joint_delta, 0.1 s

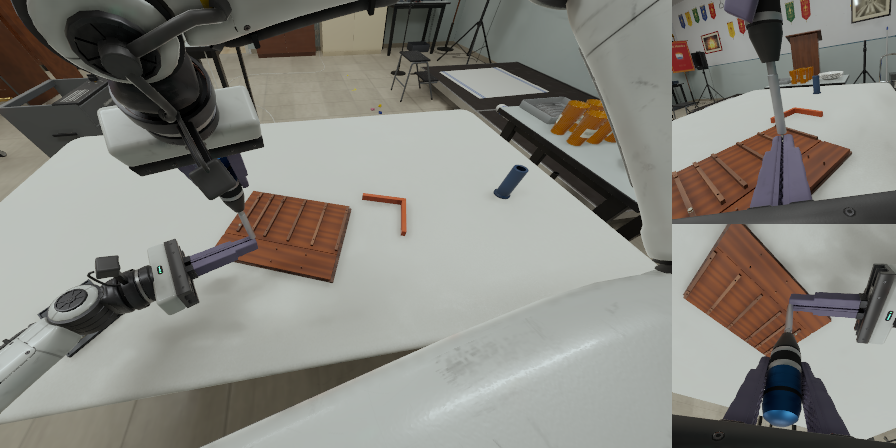R joints 123 8 -100 101 -89 78 -92, 472 43 255, 50 4 -86, -9 100 0, 37. L joints 27 52 -49 104 138 -35 92, 457 51 105, 26 -96 -13, -97 -26 1, 1. Torso joints 288. Base. Head -20 50. Camera 143 -26 492, 60 -22 -77, -34 -94 0

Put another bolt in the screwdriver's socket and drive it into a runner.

R492542505532492455411490 L500500500500500500500499 B500500500
